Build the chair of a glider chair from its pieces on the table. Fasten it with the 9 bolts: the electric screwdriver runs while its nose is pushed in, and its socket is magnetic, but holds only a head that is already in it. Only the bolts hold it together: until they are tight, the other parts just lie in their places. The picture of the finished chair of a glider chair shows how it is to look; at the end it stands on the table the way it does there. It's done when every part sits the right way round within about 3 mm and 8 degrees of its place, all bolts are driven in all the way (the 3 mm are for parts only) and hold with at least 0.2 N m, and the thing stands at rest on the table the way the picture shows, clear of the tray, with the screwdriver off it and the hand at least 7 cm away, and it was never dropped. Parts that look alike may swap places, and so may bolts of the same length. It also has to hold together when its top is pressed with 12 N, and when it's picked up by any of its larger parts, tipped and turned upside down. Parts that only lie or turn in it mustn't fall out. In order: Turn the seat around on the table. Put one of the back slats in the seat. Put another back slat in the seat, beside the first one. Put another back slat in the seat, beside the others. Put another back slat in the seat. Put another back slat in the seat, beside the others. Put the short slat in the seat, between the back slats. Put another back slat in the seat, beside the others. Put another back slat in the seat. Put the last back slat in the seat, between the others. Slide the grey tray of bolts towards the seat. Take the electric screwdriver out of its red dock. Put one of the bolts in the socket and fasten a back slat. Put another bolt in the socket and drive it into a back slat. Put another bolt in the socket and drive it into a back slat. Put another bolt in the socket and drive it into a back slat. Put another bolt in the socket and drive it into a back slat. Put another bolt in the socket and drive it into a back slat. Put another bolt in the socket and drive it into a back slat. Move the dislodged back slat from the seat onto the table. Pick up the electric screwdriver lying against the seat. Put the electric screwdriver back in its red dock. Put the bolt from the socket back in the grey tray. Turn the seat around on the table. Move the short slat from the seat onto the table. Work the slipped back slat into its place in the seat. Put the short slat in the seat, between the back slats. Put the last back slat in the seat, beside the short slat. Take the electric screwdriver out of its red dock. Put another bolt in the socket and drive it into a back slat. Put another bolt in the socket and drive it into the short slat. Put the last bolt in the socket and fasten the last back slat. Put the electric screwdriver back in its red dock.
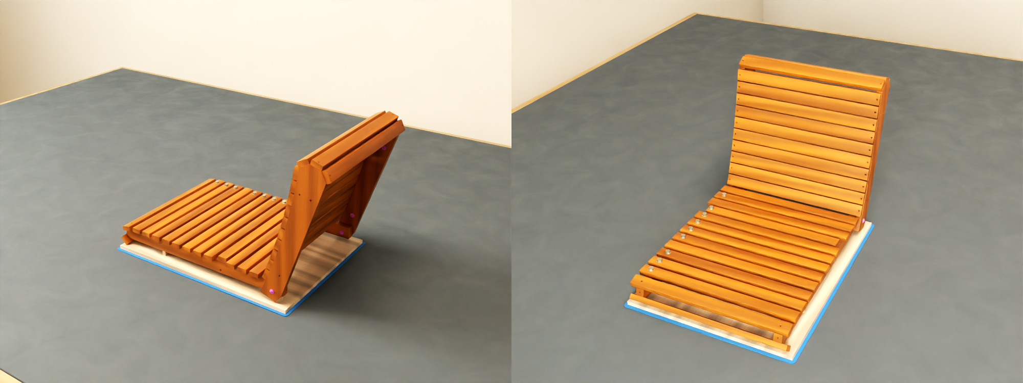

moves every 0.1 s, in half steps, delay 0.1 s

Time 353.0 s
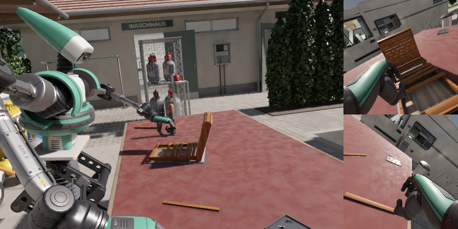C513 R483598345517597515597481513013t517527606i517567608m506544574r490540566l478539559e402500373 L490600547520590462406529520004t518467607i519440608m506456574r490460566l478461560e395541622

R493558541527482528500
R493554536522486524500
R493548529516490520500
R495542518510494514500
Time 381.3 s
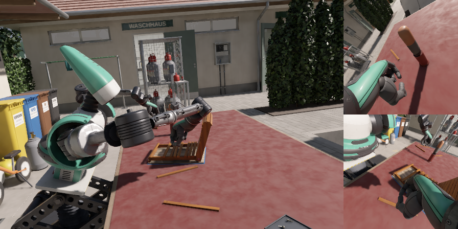C513 R496590484462591484465502594000t518538606i519551607m507544566r490541559l479540553e472545406 L465593623500600500432501426004t518467607i519440608m506456574r490460566l478461560e362538612

hold
hold
Rt500502499
hold
R500500500
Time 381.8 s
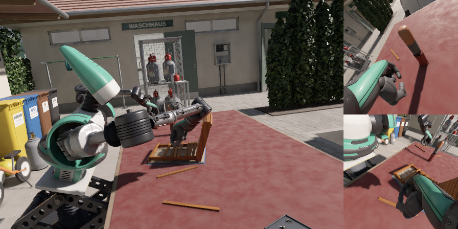C513 R496590483462591484465502594000t517539605i519550607m507544566r490541559l479540553e472545406 L465593623500600501432501426004t518467607i519440608m506456574r490460566l478461560e362538612

hold
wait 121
R501496491501504498500 L503502499494508501500
R505494482499508497500 L507504497489516502500
R507490471499516494500 L512508489483526503500
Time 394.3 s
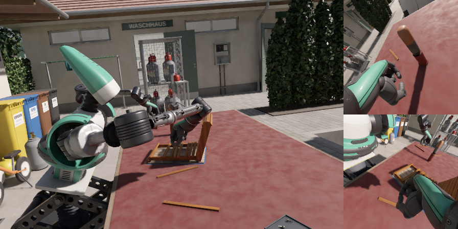C513 R497590482463592485467502594000t517539605i519550607m507544566r490541559l479540553e472545406 L465593622500600498430499429004t518467607i519440608m506456574r490460566l478461560e362538612

R510488463498520492500 L516512479479536503500
R512484453499524490500 L521516464473546504500
R512482446499528487500 L526516450472552503500
R513480439499532487500e445498445 L529518430473558504500
